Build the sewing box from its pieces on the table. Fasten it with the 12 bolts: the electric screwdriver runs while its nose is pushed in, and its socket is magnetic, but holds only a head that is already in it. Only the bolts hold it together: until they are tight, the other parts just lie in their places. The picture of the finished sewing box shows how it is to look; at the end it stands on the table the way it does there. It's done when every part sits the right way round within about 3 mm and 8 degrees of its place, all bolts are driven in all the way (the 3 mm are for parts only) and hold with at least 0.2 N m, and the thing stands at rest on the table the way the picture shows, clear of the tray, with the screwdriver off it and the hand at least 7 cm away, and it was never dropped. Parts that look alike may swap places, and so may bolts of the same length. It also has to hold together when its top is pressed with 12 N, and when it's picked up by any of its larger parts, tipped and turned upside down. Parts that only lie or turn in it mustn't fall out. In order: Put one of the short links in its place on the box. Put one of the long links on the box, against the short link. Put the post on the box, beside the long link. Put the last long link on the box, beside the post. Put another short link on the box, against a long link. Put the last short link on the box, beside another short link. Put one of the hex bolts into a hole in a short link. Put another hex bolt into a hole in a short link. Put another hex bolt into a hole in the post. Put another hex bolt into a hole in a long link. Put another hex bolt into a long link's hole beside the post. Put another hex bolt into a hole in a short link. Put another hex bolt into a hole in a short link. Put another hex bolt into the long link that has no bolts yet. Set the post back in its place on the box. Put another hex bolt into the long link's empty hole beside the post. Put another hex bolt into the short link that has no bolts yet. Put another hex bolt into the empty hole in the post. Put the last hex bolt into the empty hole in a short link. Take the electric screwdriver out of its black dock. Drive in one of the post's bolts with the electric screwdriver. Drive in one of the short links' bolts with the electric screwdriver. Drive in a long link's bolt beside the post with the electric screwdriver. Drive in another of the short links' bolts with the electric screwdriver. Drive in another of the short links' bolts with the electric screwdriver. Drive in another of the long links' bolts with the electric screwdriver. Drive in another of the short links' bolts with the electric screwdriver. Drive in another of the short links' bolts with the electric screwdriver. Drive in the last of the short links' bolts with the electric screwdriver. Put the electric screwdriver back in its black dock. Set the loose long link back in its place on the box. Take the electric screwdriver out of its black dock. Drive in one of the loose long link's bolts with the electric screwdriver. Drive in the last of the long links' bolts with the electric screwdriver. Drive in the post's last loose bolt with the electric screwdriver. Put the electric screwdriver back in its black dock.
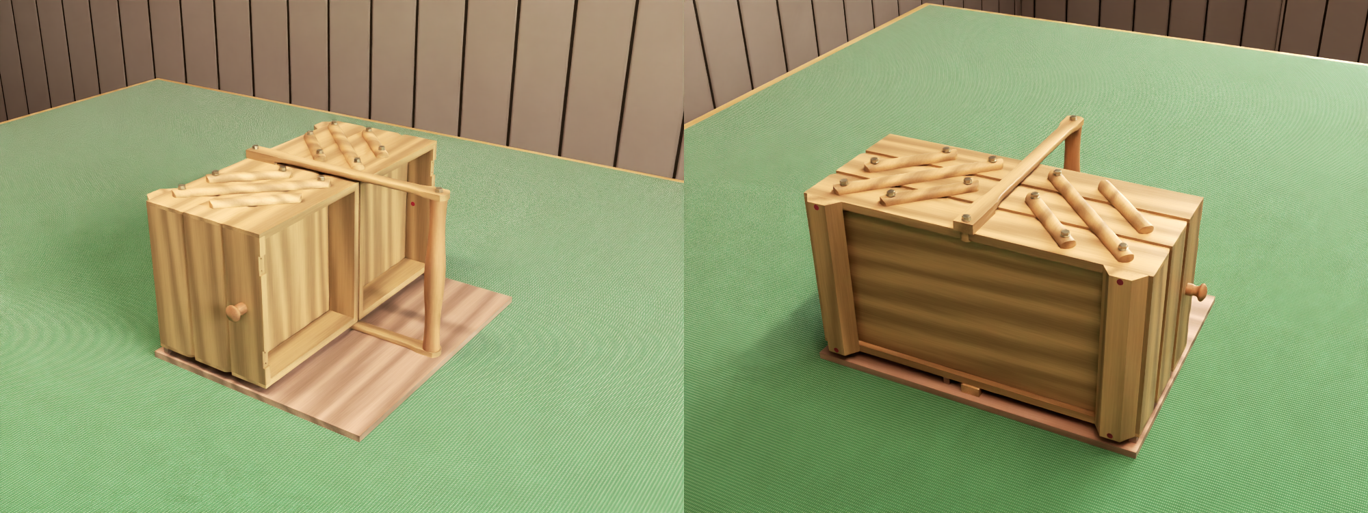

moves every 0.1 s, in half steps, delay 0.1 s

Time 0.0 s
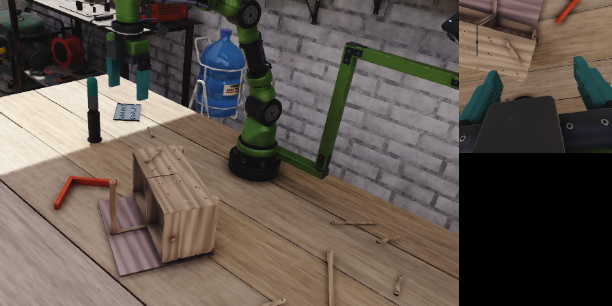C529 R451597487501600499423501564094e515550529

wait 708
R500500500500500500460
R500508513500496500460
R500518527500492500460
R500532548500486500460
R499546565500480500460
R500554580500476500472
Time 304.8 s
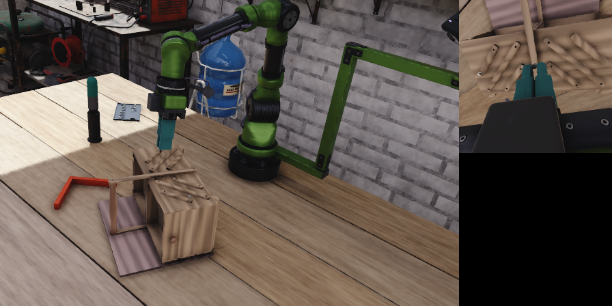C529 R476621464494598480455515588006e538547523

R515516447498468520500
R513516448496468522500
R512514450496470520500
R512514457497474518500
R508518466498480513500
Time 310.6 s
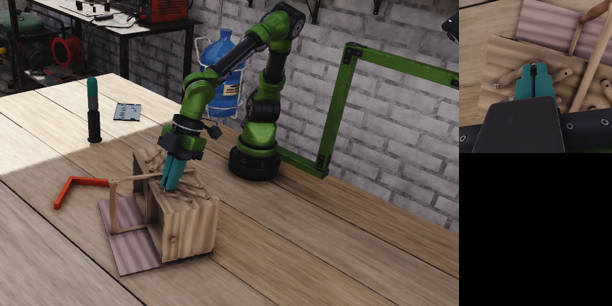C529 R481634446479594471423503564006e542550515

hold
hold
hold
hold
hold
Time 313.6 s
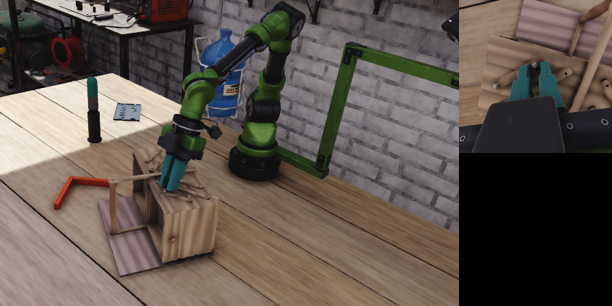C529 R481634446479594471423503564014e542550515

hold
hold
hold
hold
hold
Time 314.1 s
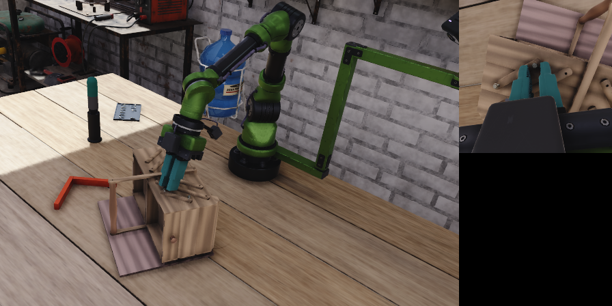C529 R481634446479594471423503564014e542550515

hold
hold
hold
hold
hold
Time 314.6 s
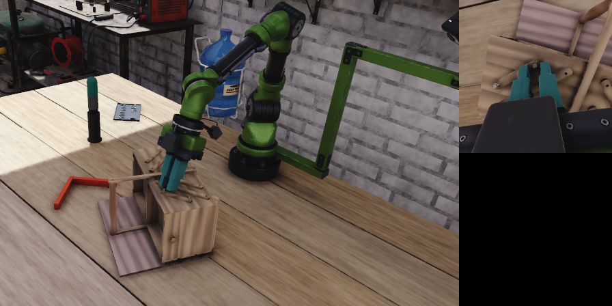C529 R481634446479594471423503564014e542550515

hold
hold
hold
hold
hold
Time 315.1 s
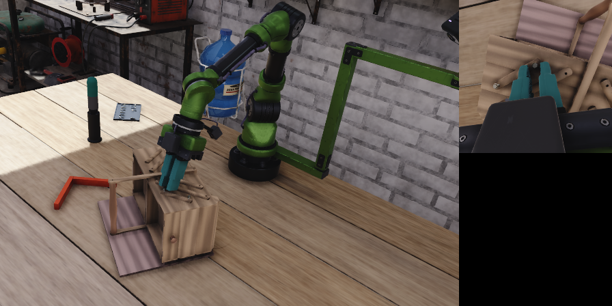C529 R481634446479594471423503564014e542550515

R500490500
R499472503500500500515
R492460521502504499500
R481460554504510501500
R471464580507514502500e483478568
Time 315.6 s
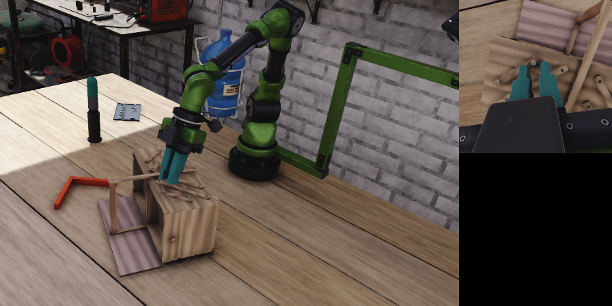C529 R481629448479594472424502565014e542549518

R465468595507516502500
R463470597506518500500
R463470597508518500500
R461472598508518500500
R460478600508516498500
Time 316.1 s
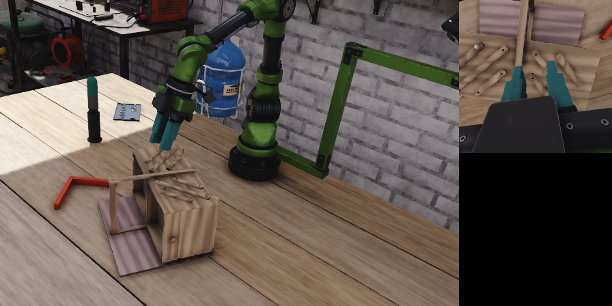C529 R472620472475595481434498575029e537544538

R461486602508518498500
R461490602508518498500
R461498602508518498500
R463506604508518498500
R465514603507518496500
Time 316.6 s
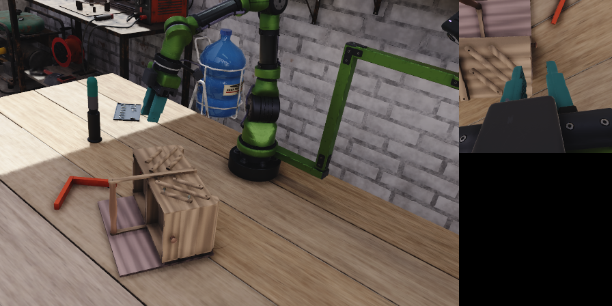C529 R461617499474596490447494584029e534544553

R466522599507516496500
R465532595507516496500
R464542593506516494500
R461544592505516494500
R461542590505516496500e477510373
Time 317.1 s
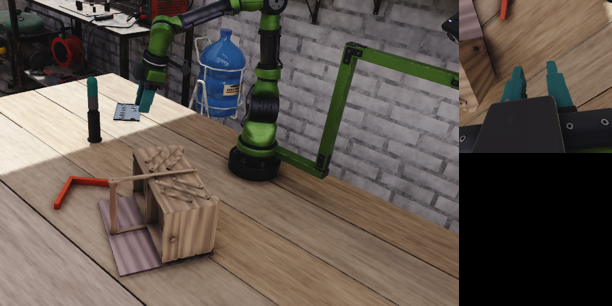C529 R452624525478598500460491591029e534544550

R462544594503516497500
R467546594503514495500
R471544595503514495500
R473542596501514496500
R476540598501514496500
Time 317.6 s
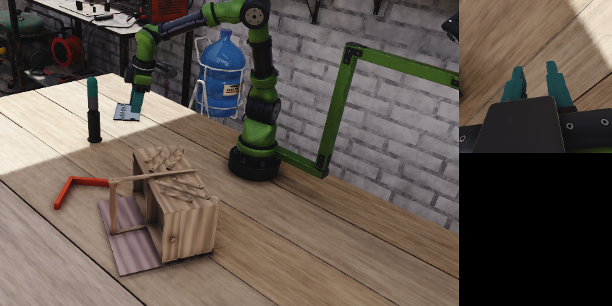C529 R442636550483598505473490596029e521549527

R476538598500514494500
R477538595500514494500
R481538594501514496500
R484540595499514496500e427542529
R484540597498514494500
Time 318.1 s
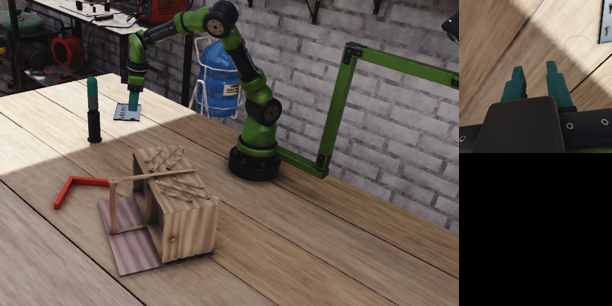C529 R436647575490599506485492598029e500558530

R484540597498512494500
R486540597498512494500
R489540598497514497500
R489540598497514497500
R488538596495512497500e455564571
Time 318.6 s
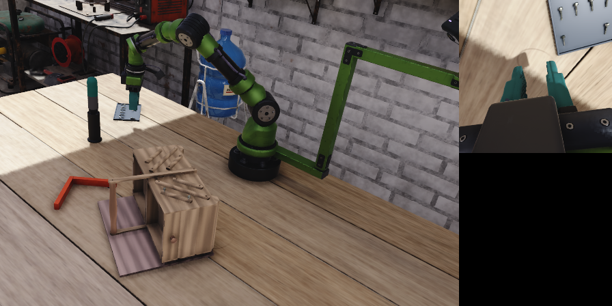C529 R432658601496600504496496600029e482571544

R489536593495512497500
R493532584497512497500e467570561
R497528570497510497500e471570547
R497522551497506499500e480558536
R498514534498504501500
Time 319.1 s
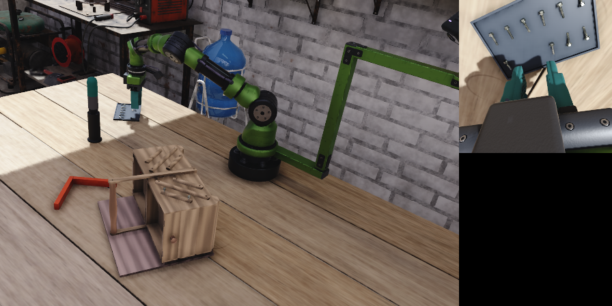C529 R430667624500600500507500600029e472589562

R500508519
hold
Re497506497
hold
hold
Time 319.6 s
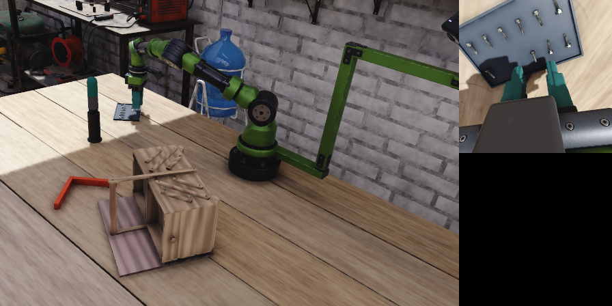C529 R430669629500600499509501600029e471594566

hold
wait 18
R496502501500498500482
R490508501500492500500
R486512502500488500500e493522504
R484514503500488500500
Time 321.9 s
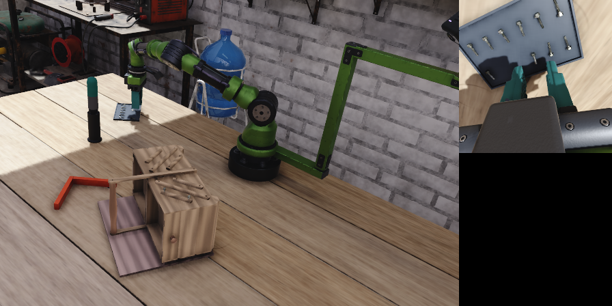C529 R429670629500600499506501600025e470595566

R485514500500490500500e492524502
R492514500500494500500
R496512501500496500500e495516497
R498512501
R498510501
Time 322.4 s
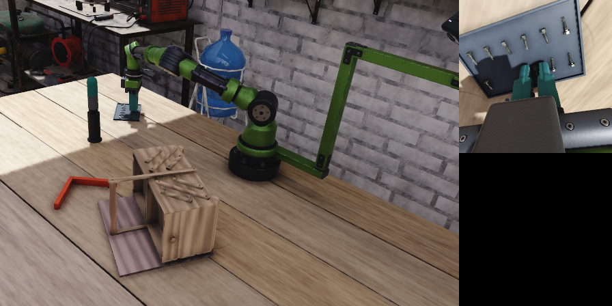C529 R426673630500600499499501600011e469601567

R500510500
R500508500
hold
R499504498500500500489
hold
hold
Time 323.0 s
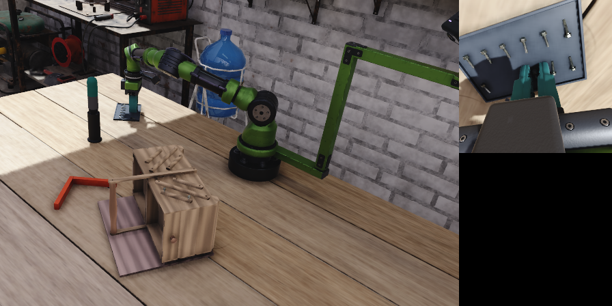C529 R426675630500600499498501600011e468602567

hold
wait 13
R499500498
R501490497500502500500
R501482496500508500500e500498492
R499484496500516500500
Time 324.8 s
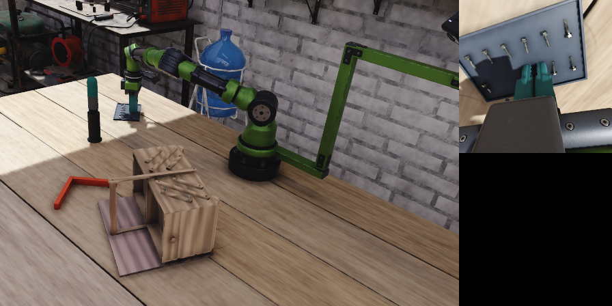C529 R426674630500600499499501600006e468601566

R498492494500526500500
R498496494500532500500
R498498492500536500500
R497498490500536500500
R497498490500536500500
